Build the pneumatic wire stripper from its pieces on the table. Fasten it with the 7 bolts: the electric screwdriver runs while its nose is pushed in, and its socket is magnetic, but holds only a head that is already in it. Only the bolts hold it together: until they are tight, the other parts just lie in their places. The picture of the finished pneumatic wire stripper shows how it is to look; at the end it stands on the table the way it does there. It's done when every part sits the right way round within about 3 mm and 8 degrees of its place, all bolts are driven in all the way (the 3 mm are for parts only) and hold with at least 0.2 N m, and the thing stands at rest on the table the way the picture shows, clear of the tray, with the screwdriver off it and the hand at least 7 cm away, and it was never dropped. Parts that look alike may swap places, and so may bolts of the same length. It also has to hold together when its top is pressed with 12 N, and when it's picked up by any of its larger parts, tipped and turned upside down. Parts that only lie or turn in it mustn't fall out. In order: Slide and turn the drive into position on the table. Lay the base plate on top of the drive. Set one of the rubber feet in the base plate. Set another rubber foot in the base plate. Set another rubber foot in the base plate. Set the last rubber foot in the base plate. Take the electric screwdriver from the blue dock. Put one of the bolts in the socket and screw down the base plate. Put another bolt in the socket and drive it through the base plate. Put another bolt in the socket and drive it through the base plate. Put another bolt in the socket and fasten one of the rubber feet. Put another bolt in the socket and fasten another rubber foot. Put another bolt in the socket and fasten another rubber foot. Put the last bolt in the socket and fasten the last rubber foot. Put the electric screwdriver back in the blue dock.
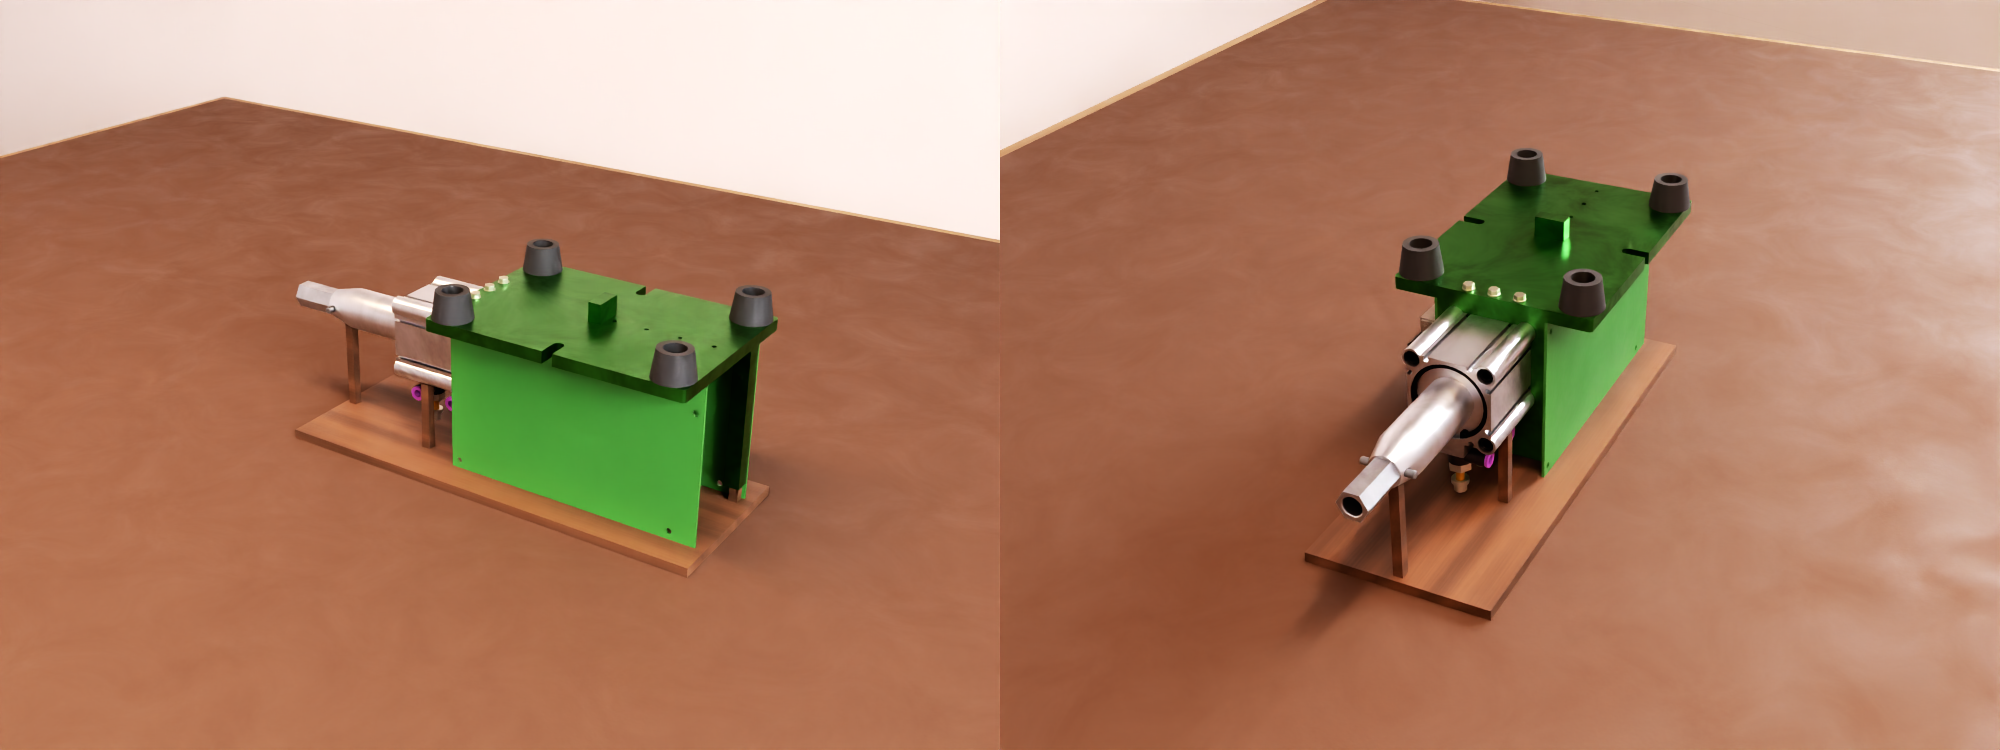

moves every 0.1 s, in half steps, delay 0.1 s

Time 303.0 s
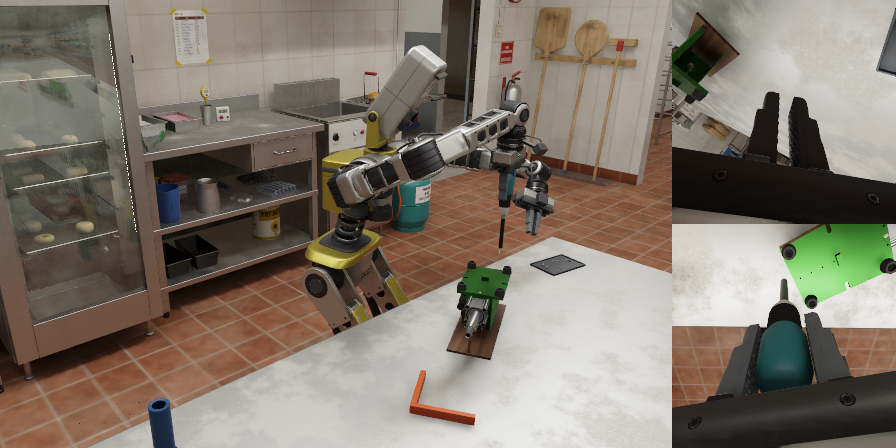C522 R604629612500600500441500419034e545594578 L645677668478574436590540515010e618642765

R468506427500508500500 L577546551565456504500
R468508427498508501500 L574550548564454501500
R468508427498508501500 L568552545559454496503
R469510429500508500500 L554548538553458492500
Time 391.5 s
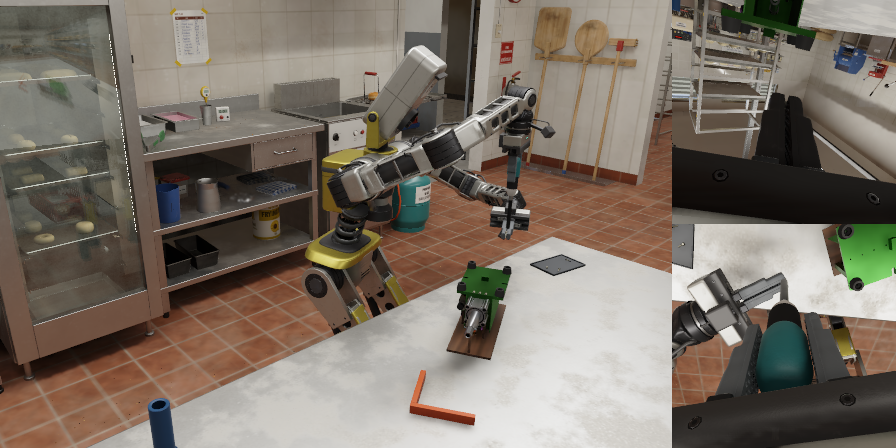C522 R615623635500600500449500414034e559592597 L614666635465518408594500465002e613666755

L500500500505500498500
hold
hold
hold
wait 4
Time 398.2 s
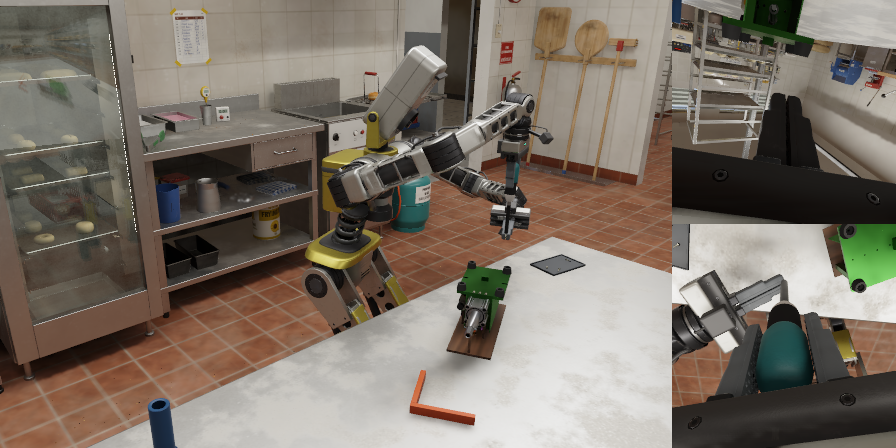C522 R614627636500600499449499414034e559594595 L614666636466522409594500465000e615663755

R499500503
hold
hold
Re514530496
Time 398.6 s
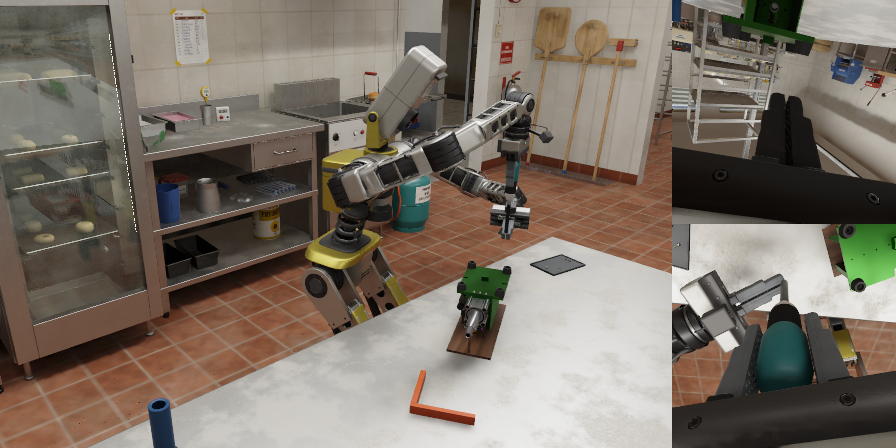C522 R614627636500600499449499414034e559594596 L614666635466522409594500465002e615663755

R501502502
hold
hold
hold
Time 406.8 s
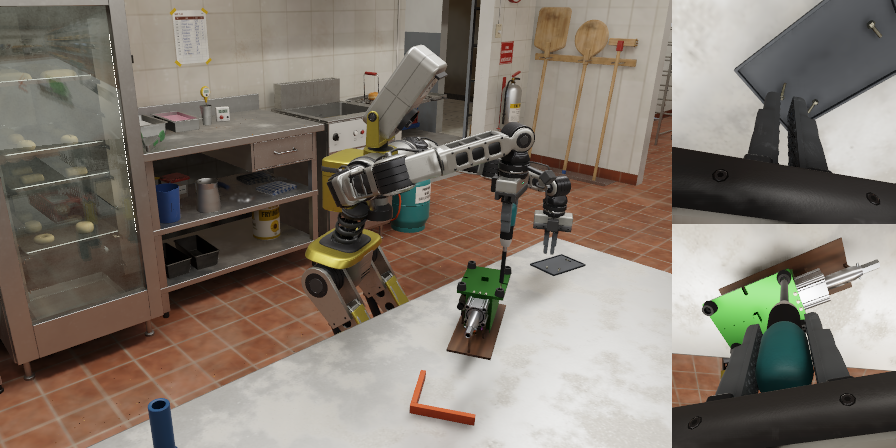C522 R596635573500600500449500414034e527599564 L661695674499600499595500468009e628643739

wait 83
R499502503
R499506503
R499510503
R500510500
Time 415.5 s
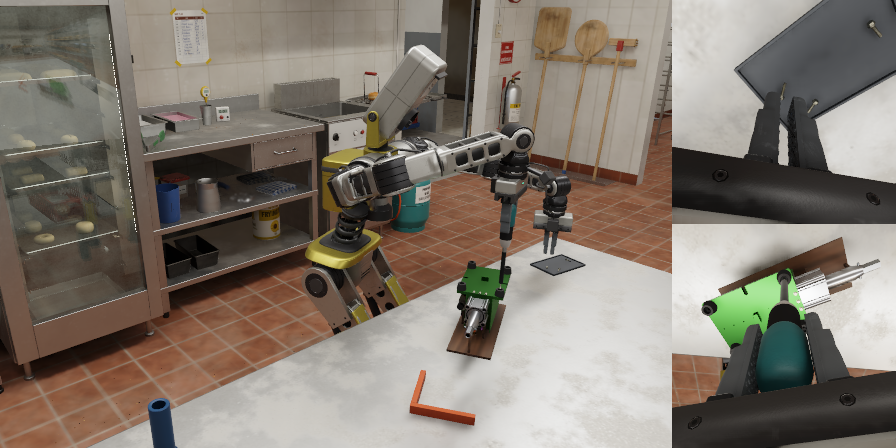C522 R596636574500600500449500414034e526600564 L661695674499600499595500468009e628643738

R500508500
R498504501
R498502501
R500502500
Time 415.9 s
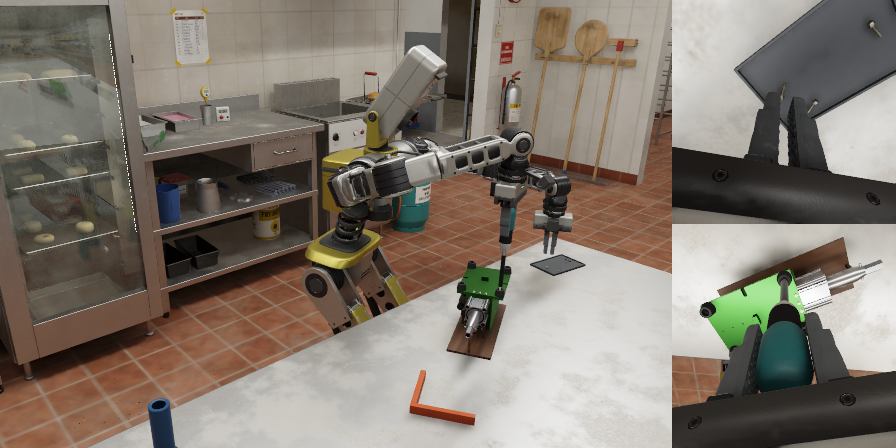C522 R595638574500600500449500414034e526600564 L661695674499600499595500468009e628643738

R500502500
R500502500
R500502500
R500502500
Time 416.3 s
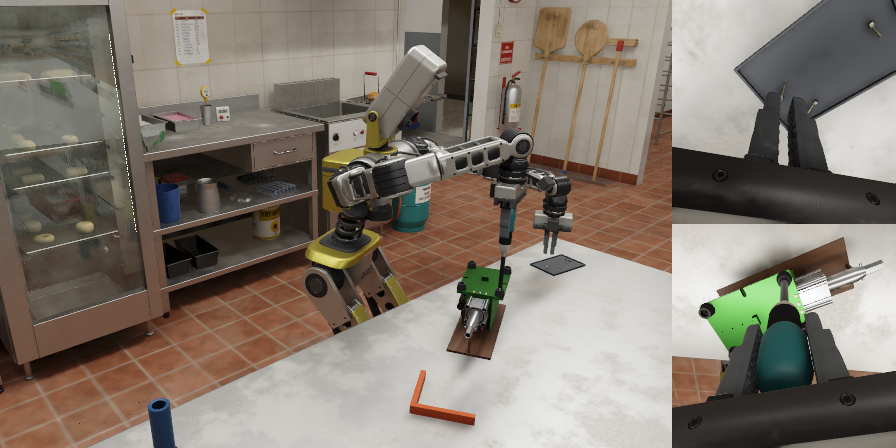C522 R595639574500600500449500414034e526601564 L661695674499600499595500468009e628643738

R500502500
R500502500
R500502500
R500502500
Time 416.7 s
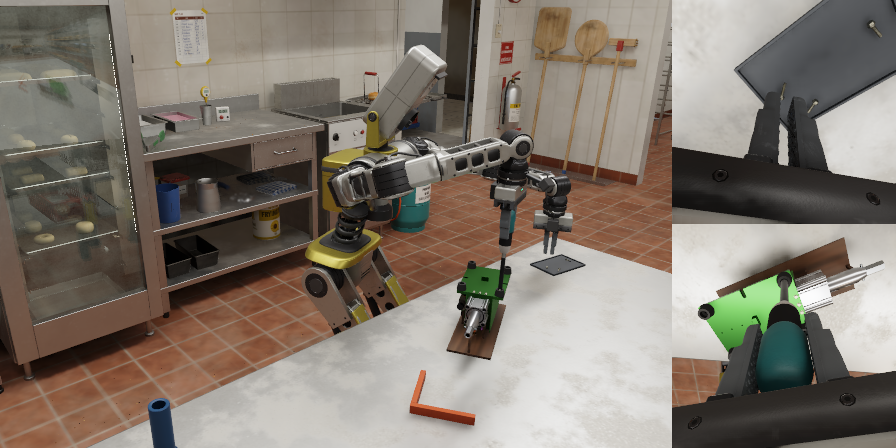C522 R596640574500600500449500414034e526601563 L661695674499600499595500468009e628643738

R500502500
R498502501
R498502501
R500502500
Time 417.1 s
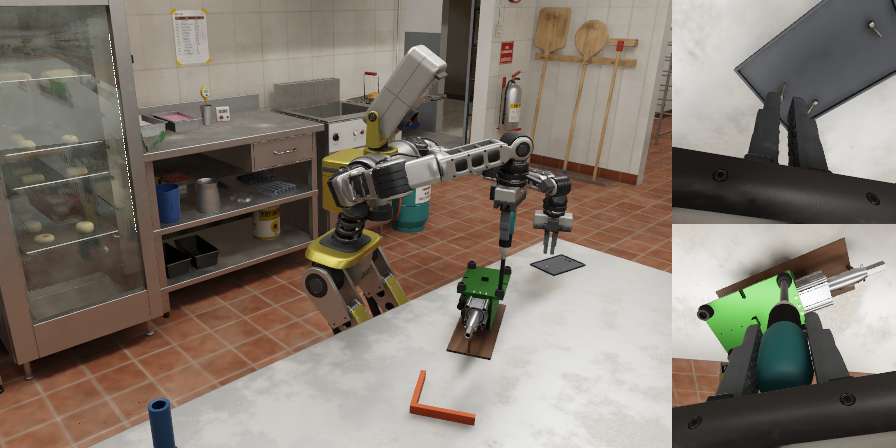C522 R595641574500600500449500414034e526602563 L661695674499600499595500468009e628643738

R501502502
hold
hold
hold
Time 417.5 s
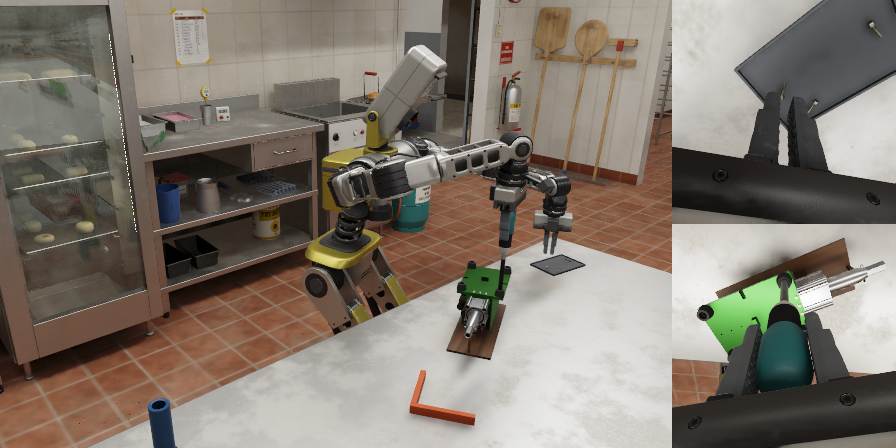C522 R596641574500600499449500414034e526602563 L661695674500600499595500468009e628643738

hold
Re520570487
hold
hold
hold
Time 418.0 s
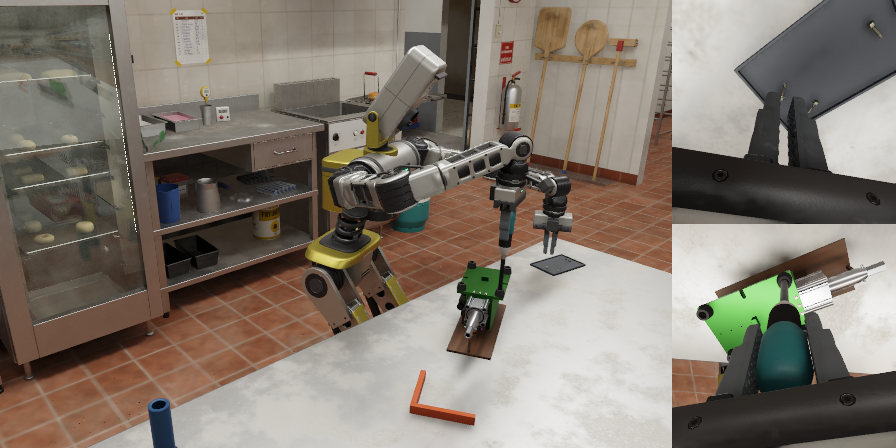C522 R596641574500600499449499414034e529609562 L661695674499600499595500468009e628643739

R500502500
hold
hold
hold
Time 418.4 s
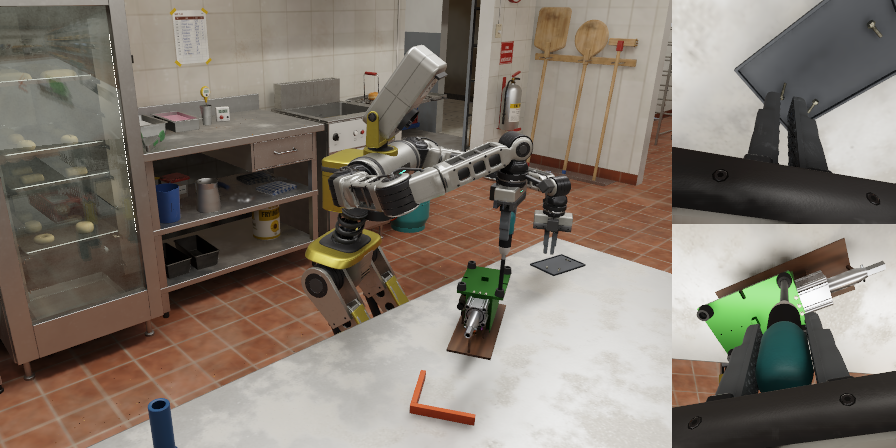C522 R595641574500600500449500414034e529610562 L660695674499600499595500468009e628643738

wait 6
R500504500
R500506500
R500508500
R500508500
R500508500
R500510500
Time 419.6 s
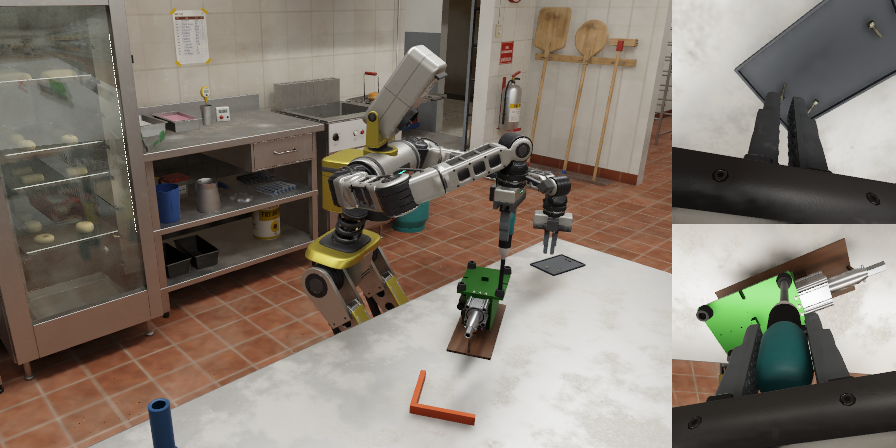C522 R595641574500600499449500414034e528610562 L660695674500600499595500468009e628643738

hold
R500510500
hold
R500510500
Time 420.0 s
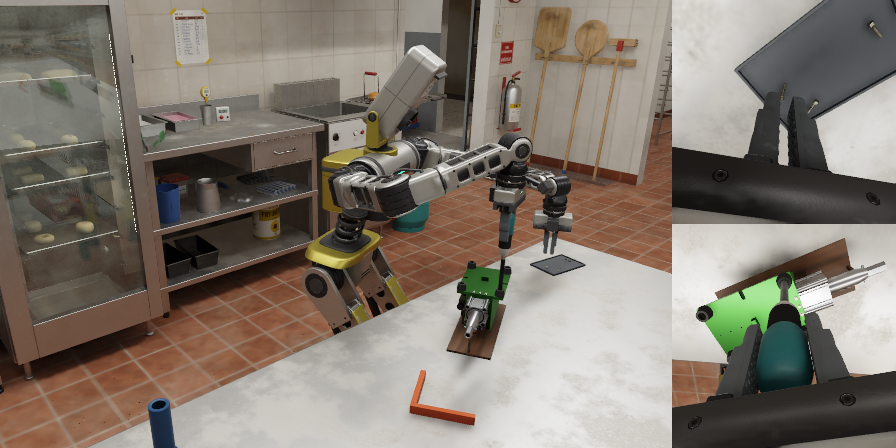C522 R595642574500600499449500414034e528611561 L660695674500600499595500468009e628643738

hold
R500510500
hold
R500512500
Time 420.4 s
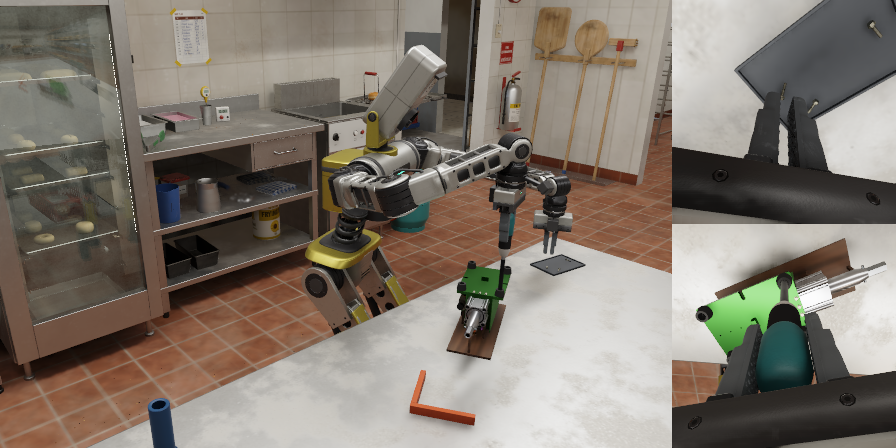C522 R595642574500600499449500414034e528611561 L660695674500600499595500468009e628643738

hold
hold
hold
hold
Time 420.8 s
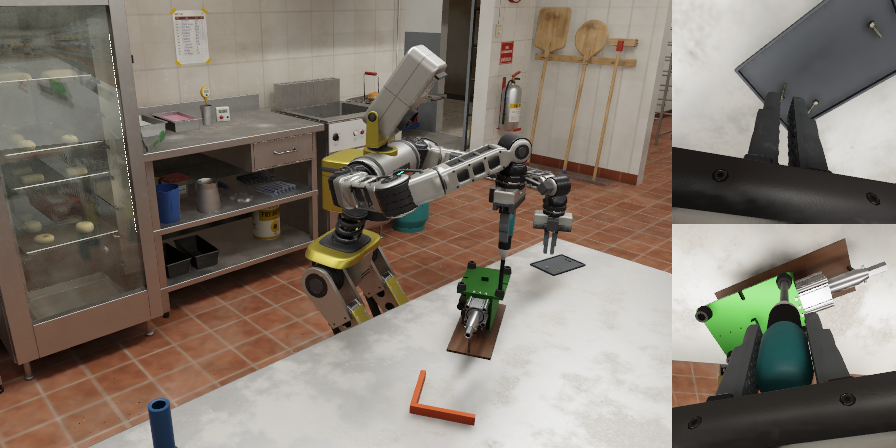C522 R595642574500600499449500414034e528611561 L660695674500600499595500468009e628643738

R502512499
hold
hold
R500510500
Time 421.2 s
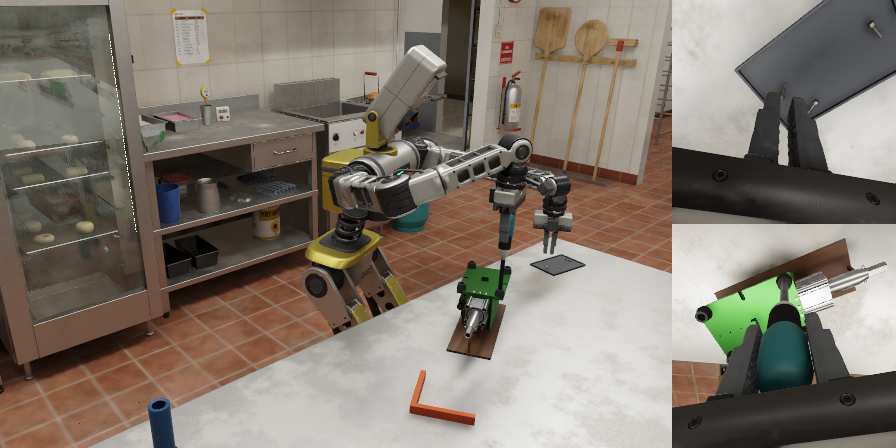C522 R595642574500600499449500414034e528611561 L660695674500600499595500468009e628643738

hold
Re512542497
hold
R501512497
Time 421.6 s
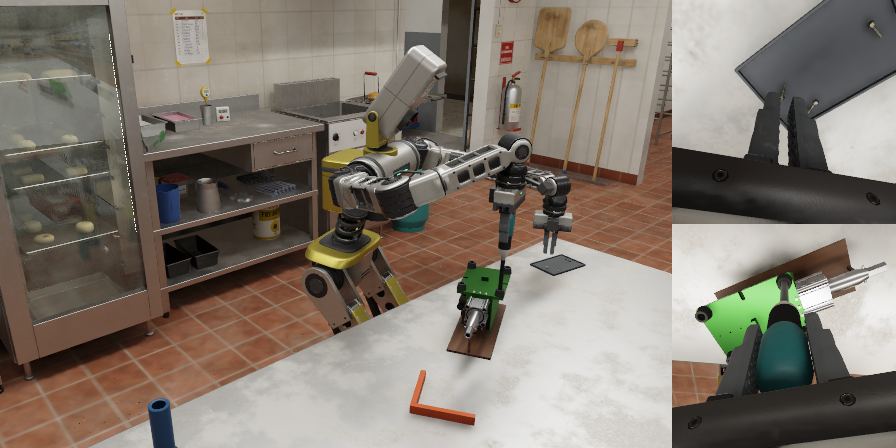C522 R595642574500600499449499414034e529614561 L660695674500600499595500468009e628643738

hold
L502504499502502499500
R500512500 L501512497502504499500
L501522497500506500500
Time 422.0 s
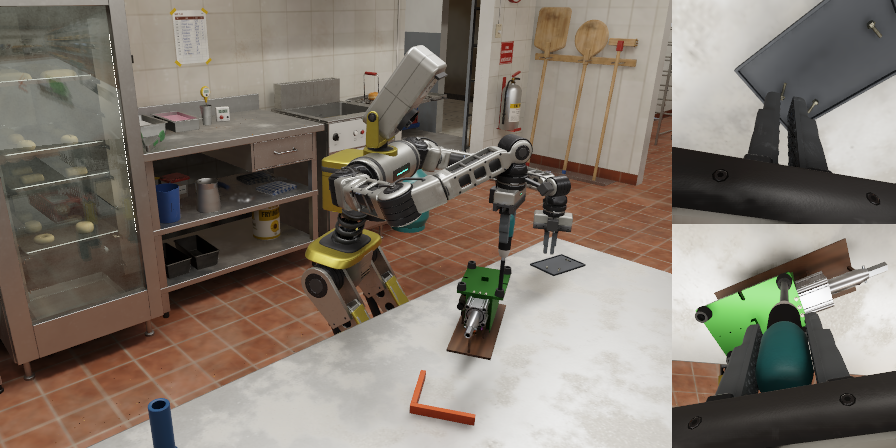C522 R595642574500600500449500414034e530616561 L661695674500600500595500467009e628643738

L501536497500510500500
L501544497500512500500
L500540500500508500500
R502512499 L501530502
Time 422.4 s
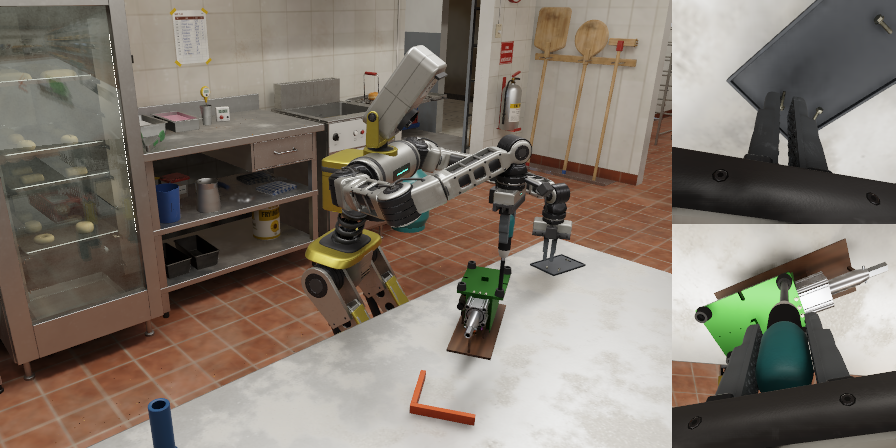C522 R595643574500600499449500414034e530616561 L661702673500600500592500461009e628646737

L500520500
L500512500
hold
hold
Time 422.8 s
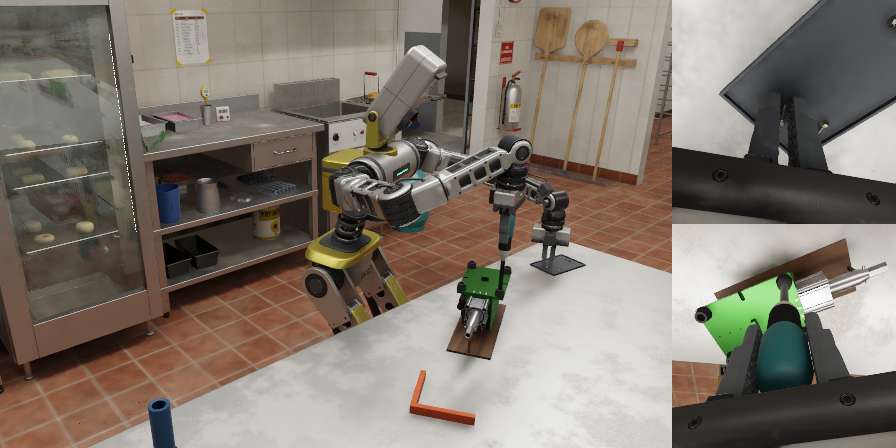C522 R595643574500600500449500414034e530616561 L661707673500600500592500460009e628648737

L502500499500502500497
R500512500
hold
L499500498500500500497
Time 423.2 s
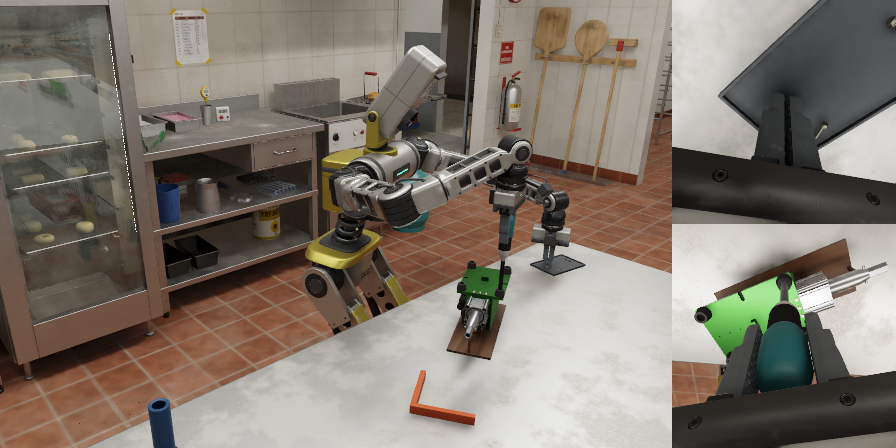C522 R595643574500600499449500414034e530616561 L661707673500600500591500459003e628648737

hold
hold
L500502500500500500505
hold
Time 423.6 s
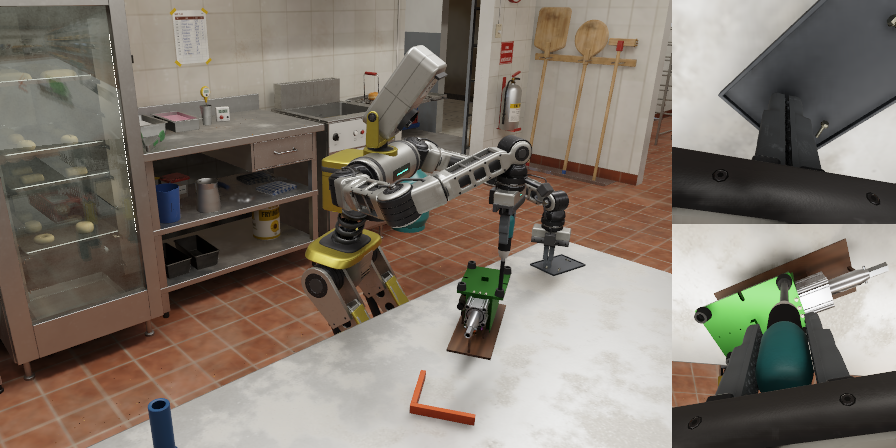C522 R595643574500600499449500414034e530616561 L661707673500600500591500459002e628648737

R500512500
hold
hold
R502512499
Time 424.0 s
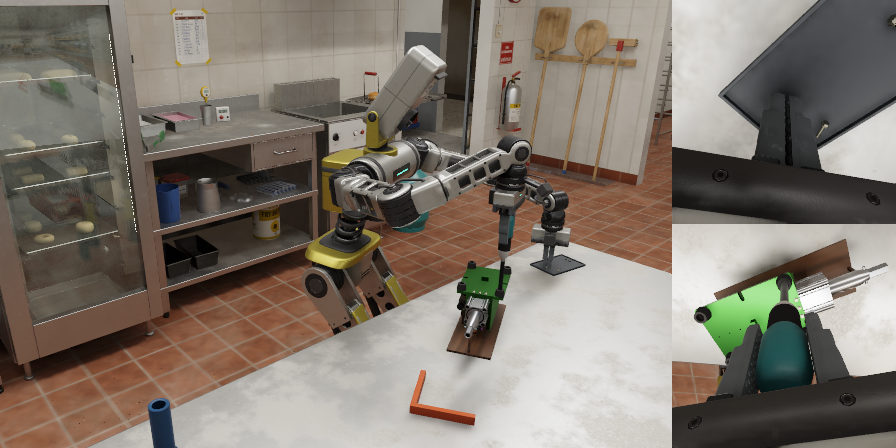C522 R595643574501600499450500414034e530616561 L661707673500600500591500459002e628648737

hold
hold
hold
hold
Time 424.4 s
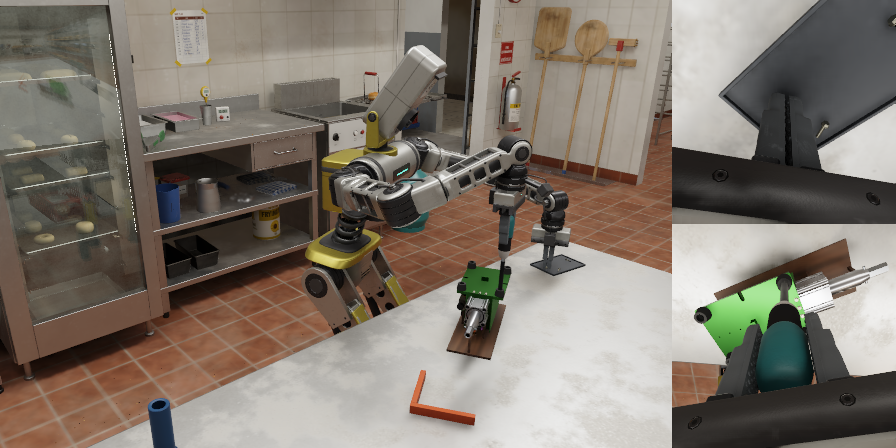C522 R595643574500600499449500414034e530616561 L661707673500600500591500459002e628648737

L502500499
hold
hold
hold
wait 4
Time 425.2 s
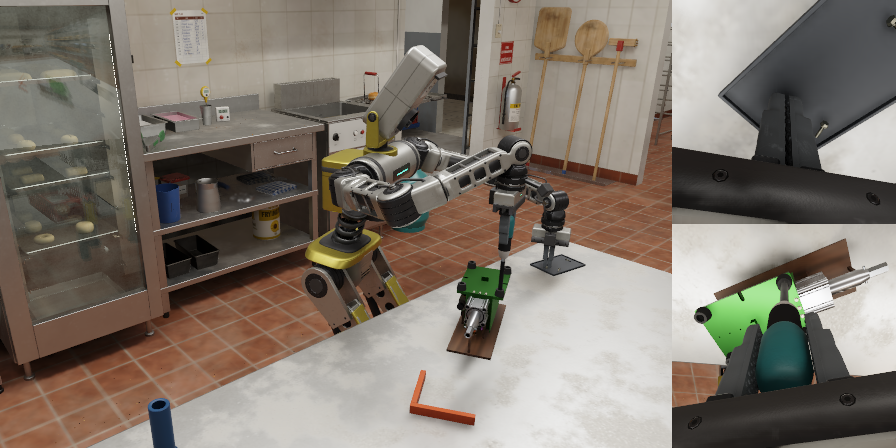C522 R595643574500600499449500414034e530616561 L661707673500600500591500459002e628648737

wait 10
L500500500
R500510500 L499490498498500501500
R500504500e496492500 L496478495493498503500
R500498500 L484458489482498508500
R501488502e497478503 L469440479468498512500
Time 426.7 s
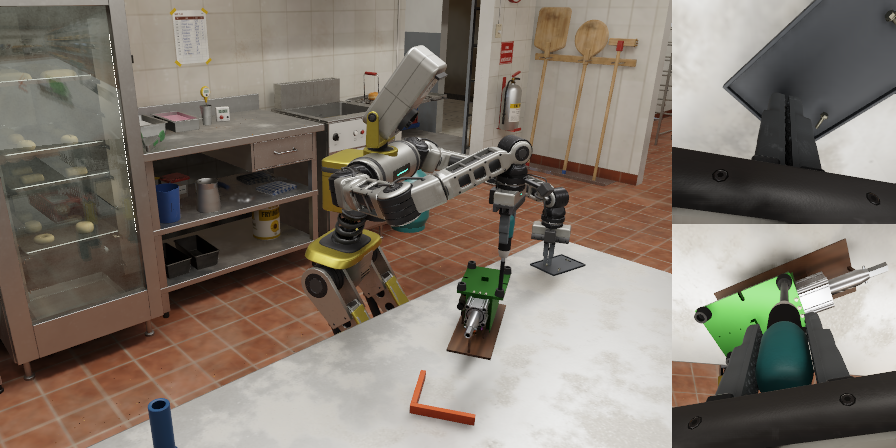C522 R595643574500600499449500414034e530615561 L660704673499600496592500460002e628647738

R503474507e501468508 L449428463453498518500
R506458519e506456513 L431424452442500523500
R513446545e516446521 L420428443435500526500
R521448563e523438532 L416434438433498527500
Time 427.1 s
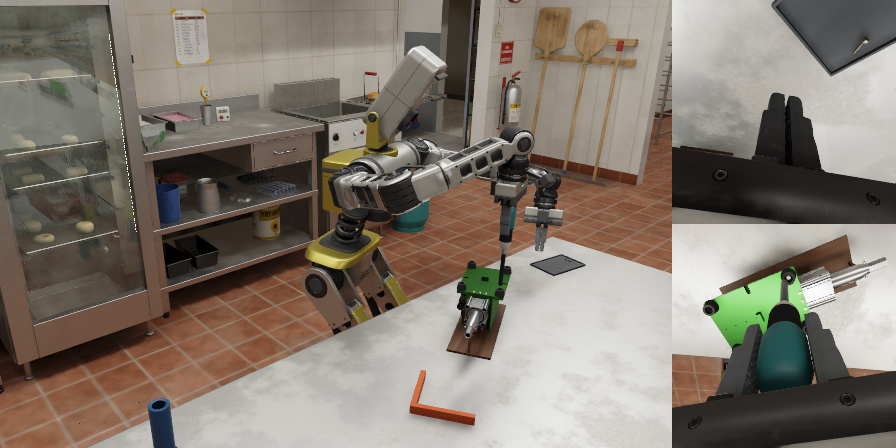C522 R596637577500600500449500414034e530609563 L648688664486591461592498461002e625646749

R525458581e527434541 L413438436434498529500
R527466591e527432547 L409438433434498529500
R531474596e533444551 L413442431433498527500
R534482597 L418446433435498526500
